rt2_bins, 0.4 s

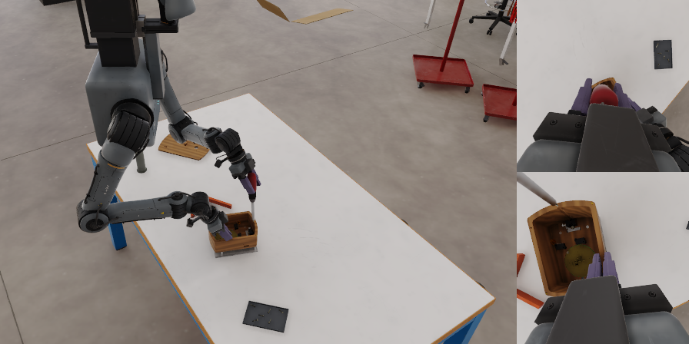R 329 -181 874, 47 6 -88, 13 -99 0, 8. L 430 -101 1050, 44 -24 -86, -51 -86 -2, 39. Base. Camera 326 -1477 2277, 7 76 -64, 100 -7 3

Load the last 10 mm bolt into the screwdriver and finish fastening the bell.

0 127 129 121 127 128 129 231 127 127 93 134 133 128 254 128 128 128
